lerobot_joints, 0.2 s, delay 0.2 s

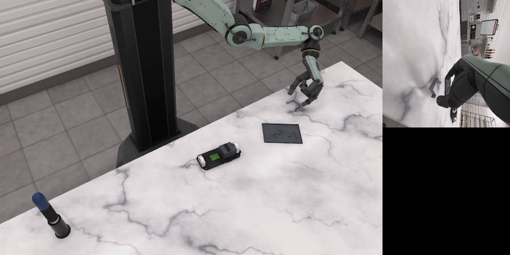R joints -69 38 47 -54 -104 48, 429 433 46, 3 -71 -71, 100 2 2, 37, tips 19 17 149, 19 95 150, 8 52 89, -13 48 80. Torso joints 625. Camera 1016 -461 996, -55 34 -76, 53 85 0
{"j1.pos": -69.3, "j2.pos": 38.2, "j3.pos": 47.4, "j4.pos": -53.9, "j5.pos": -104.4, "j6.pos": 47.5, "grip.pos": 32, "thumb_x.pos": 19.1, "thumb_y.pos": 17.2, "thumb_z.pos": 148.7, "index_x.pos": 19.4, "index_y.pos": 95.0, "index_z.pos": 150.0, "middle_x.pos": 8.2, "middle_y.pos": 52.4, "middle_z.pos": 89.2, "ring_x.pos": -13.4, "ring_y.pos": 48.4, "ring_z.pos": 79.7, "t1.pos": 624.7}

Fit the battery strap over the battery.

{"j1.pos": -69.3, "j2.pos": 38.3, "j3.pos": 46.5, "j4.pos": -53.7, "j5.pos": -103.9, "j6.pos": 48.1, "grip.pos": 33, "thumb_x.pos": 19.2, "thumb_y.pos": 16.9, "thumb_z.pos": 148.7, "index_x.pos": 19.4, "index_y.pos": 95.2, "index_z.pos": 150.0, "middle_x.pos": 8.2, "middle_y.pos": 52.4, "middle_z.pos": 88.8, "ring_x.pos": -13.4, "ring_y.pos": 48.4, "ring_z.pos": 79.0, "t1.pos": 624.6}
